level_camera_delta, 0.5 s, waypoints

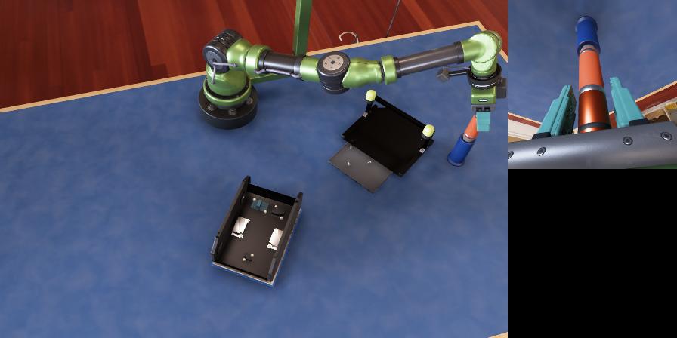R 555 909 784, 33 94 -9, 29 -1 96, 47. Camera 1086, 0 82 57, 100 0 0

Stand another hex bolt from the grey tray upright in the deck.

R500489500499500500505
